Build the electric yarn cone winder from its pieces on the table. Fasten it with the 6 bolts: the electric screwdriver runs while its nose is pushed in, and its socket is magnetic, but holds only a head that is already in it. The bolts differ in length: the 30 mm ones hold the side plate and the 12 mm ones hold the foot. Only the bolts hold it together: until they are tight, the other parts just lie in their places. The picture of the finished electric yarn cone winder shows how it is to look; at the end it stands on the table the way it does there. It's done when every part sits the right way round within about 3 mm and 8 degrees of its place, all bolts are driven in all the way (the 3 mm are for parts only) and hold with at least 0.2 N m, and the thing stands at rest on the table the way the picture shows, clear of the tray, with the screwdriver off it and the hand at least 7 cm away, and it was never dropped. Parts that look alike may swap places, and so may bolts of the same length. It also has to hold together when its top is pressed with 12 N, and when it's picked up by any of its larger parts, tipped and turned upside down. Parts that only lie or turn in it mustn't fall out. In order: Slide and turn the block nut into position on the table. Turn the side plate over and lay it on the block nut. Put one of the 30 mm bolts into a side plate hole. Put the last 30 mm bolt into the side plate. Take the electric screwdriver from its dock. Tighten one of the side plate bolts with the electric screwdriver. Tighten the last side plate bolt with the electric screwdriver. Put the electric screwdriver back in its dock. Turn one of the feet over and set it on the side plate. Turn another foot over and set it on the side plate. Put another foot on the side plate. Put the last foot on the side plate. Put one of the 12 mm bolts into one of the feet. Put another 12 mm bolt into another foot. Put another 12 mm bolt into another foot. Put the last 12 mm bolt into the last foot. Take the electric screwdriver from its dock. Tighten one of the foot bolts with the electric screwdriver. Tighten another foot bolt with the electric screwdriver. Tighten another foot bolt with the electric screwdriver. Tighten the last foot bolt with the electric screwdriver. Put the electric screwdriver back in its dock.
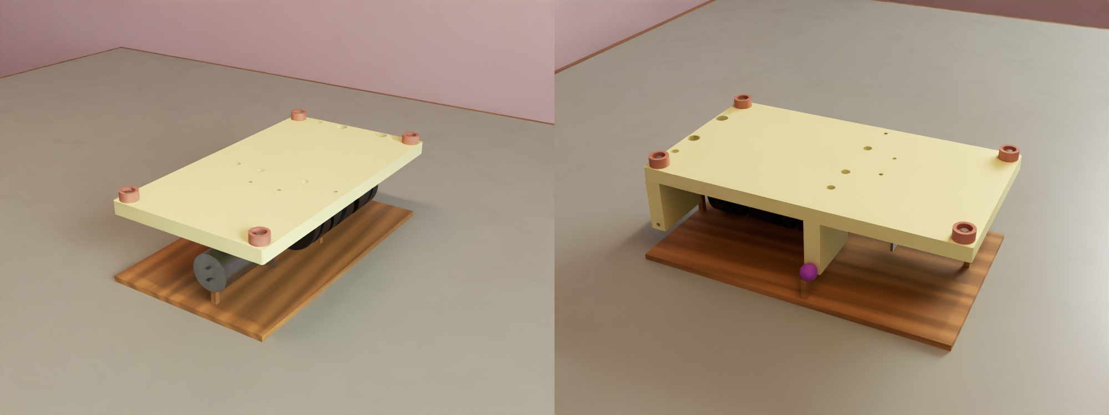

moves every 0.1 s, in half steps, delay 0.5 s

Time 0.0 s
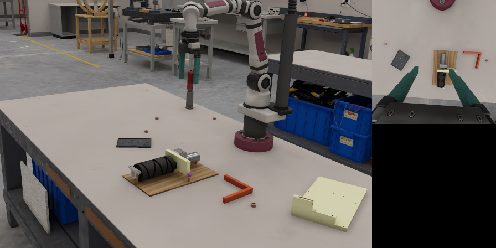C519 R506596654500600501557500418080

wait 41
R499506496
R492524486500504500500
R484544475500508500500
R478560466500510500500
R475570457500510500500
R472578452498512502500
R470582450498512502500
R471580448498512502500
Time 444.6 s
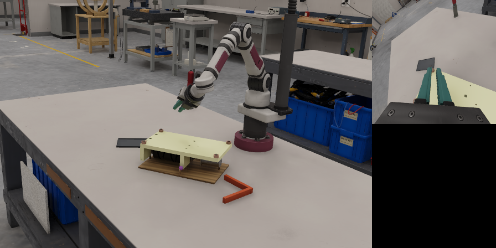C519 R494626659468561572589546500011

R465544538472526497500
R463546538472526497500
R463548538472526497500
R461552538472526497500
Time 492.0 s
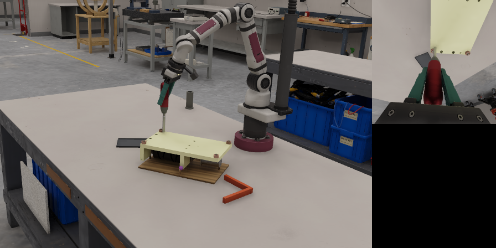C519 R481623667469594514458500409033

hold
hold
hold
R502494500
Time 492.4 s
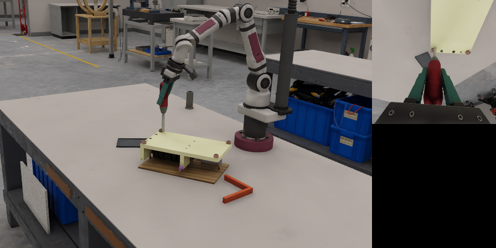C519 R480622668469594514458500409033

R502488500
R502482502
R499478508
R495478515
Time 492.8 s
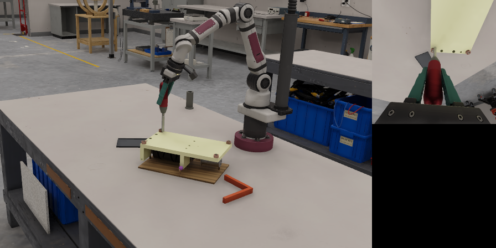C519 R480622668469594514458500409033

R492480523
R491486527
R491490527
R494494519
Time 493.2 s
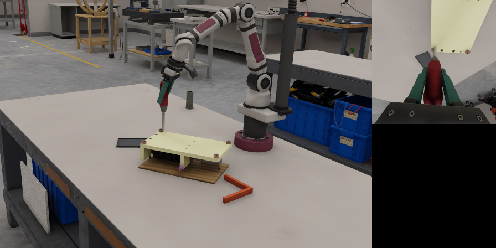C519 R480620668469594514458500409033

hold
hold
hold
hold
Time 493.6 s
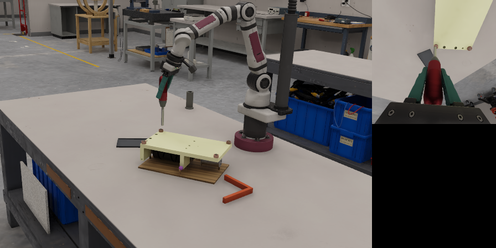C519 R478617673469594514458500409033

hold
hold
hold
hold
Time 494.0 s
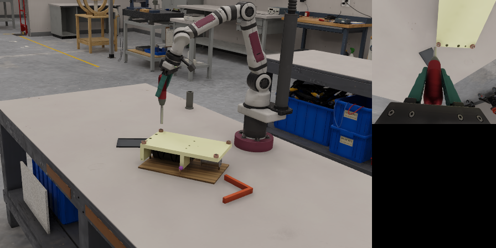C519 R478616675469594514458500409033

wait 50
R499500496
R500504490
R501508486
R501510486
R500512490
R499512494
R501508496
hold
R500498500
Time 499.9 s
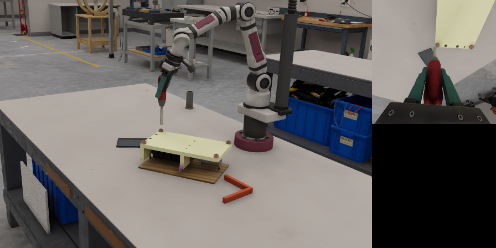C519 R478618672469594515458500409033

hold
hold
hold
hold
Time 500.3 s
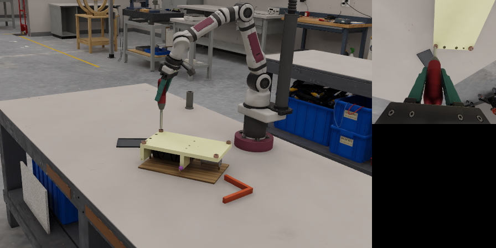C519 R478620671469594515458500409033

R498496500
hold
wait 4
R500500500
hold
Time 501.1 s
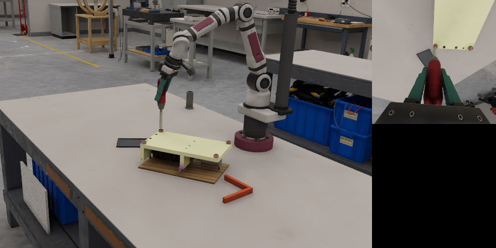C519 R477620671469594514458500409033

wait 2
R500500500
hold
R500500500
hold
R500500500
hold
R500500500
R502500500
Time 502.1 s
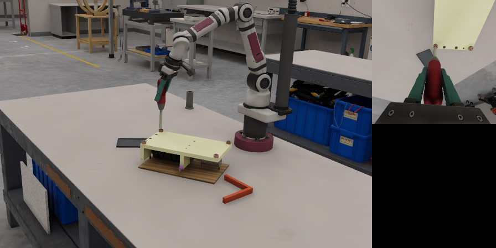C519 R477620671469594514458500409033

hold
R500500500
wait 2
R500500500
hold
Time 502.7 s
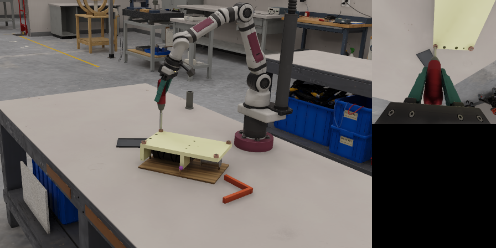C519 R478621671469594514458500409033

R500502500
hold
hold
R502500498
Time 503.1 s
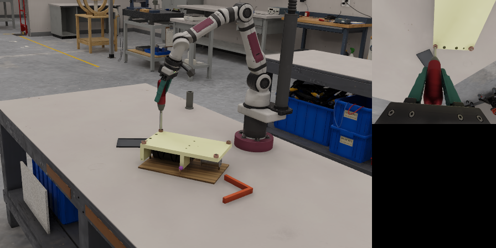C519 R477621671469594514458500409033

R503500496
R503500494
hold
R502500498
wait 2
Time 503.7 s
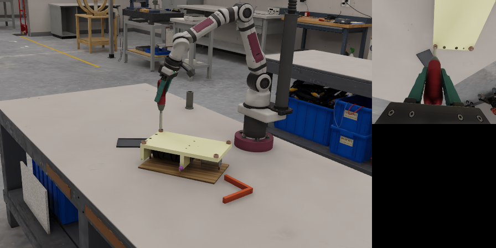C519 R478621671468594515458500409033

hold
hold
hold
R502500498
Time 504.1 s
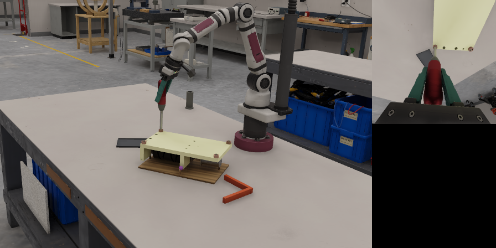C519 R478621671468594515458500409033

hold
R500500498
R500500498
hold
hold
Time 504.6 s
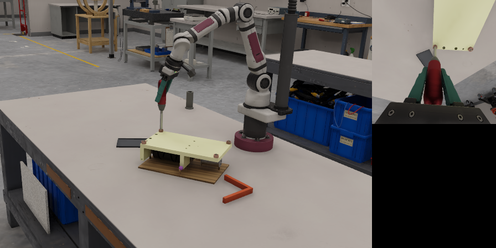C519 R478621671468594515458500409033

hold
hold
hold
R500502500
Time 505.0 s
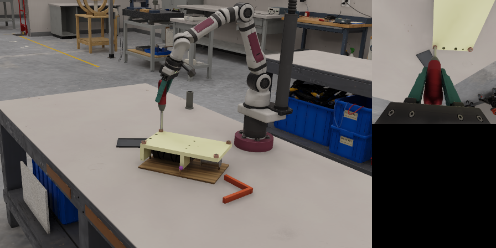C519 R478621670469594515458500409033

R500504500
R500506500
hold
R500506500
hold
hold
R500506500
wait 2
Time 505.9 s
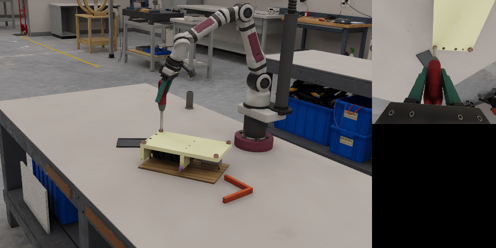C519 R478621670469594515458500409033

R504508501
hold
hold
hold
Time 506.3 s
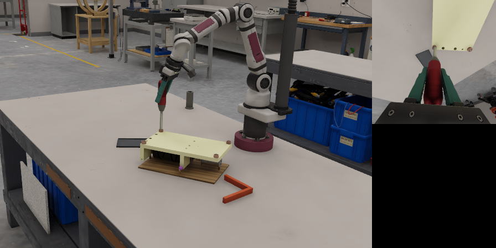C519 R478621670468594514458499409033

hold
hold
hold
hold
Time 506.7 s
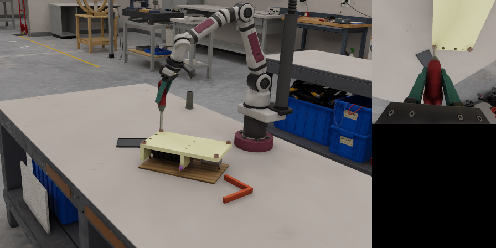C519 R478621670468594514458499409033

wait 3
R502504500
R502498502
R501492504
R501488506
R498482510
R498480514
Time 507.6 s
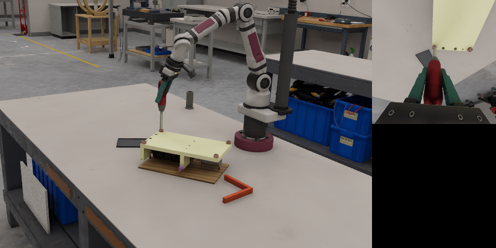C519 R478621670468594514458499409033

R497484516
R497490516
R498494512
hold
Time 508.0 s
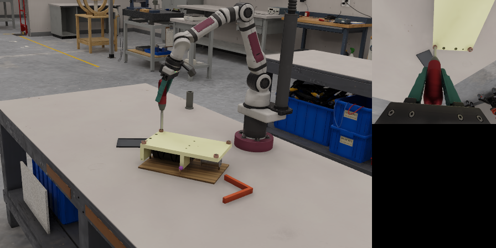C519 R478619671469594514458500409033

hold
hold
hold
hold
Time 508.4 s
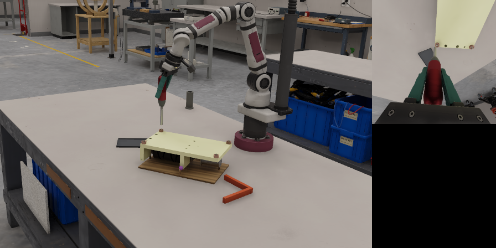C519 R478617674469594514458500409033

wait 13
R503500492
R505504485
R503510482
R502514486
R501510492
hold
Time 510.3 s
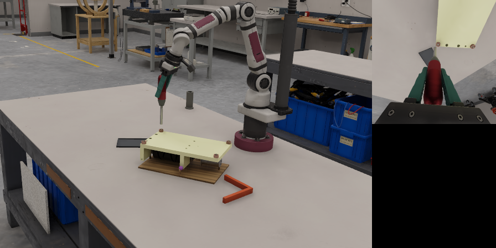C519 R478617674469594514458500409033

hold
hold
hold
hold
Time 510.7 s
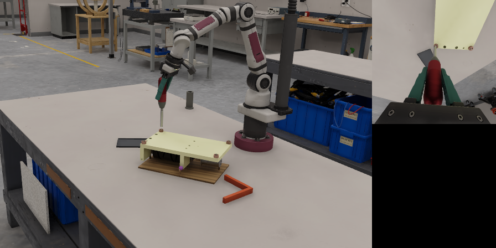C519 R478620671469594515458500409033

hold
R500500500
hold
R502502498
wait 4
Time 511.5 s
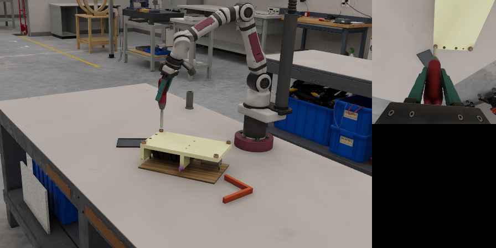C519 R478620671469594514458500409033

R500500500
hold
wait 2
R500500500
hold
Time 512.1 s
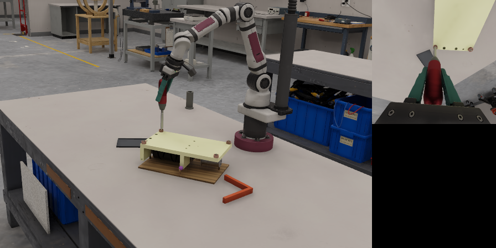C519 R478620671469594514458500409033

R500500500
R500500500
hold
R500500500
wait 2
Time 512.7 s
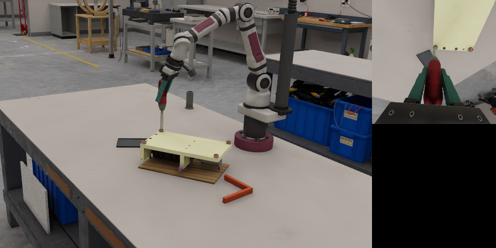C519 R478621671469594514458500409033

R500500500
hold
R498500500
R498500498
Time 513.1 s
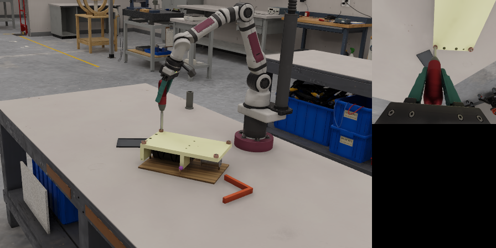C519 R478621671469594514458500409033

hold
hold
hold
hold
hold
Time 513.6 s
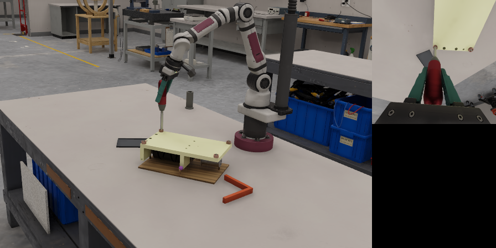C519 R478621671469594514458500409033

R498500500
hold
hold
R500502502
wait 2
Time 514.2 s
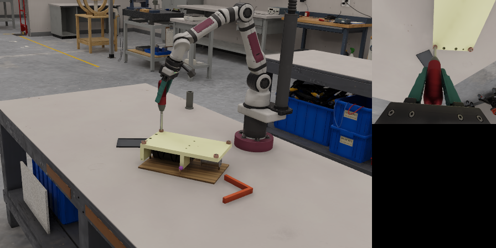C519 R478621671469594514458500409033

hold
hold
hold
hold
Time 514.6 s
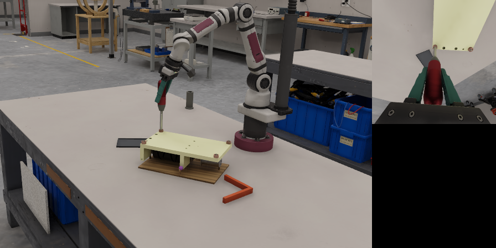C519 R478621671469594514458500409033

hold
R498506500
hold
R500506500
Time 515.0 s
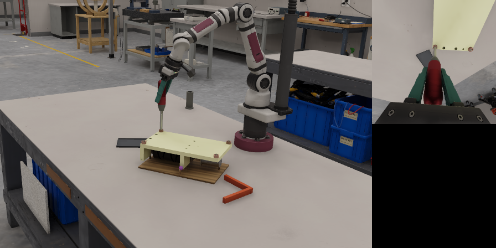C519 R478621671469594514458500409033

R500506502500500500500
hold
R500506500
R500506500
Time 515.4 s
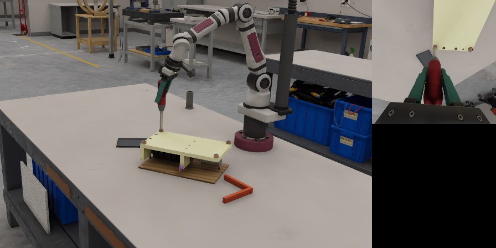C519 R478622671469594514458500409033

R500508500
hold
hold
hold
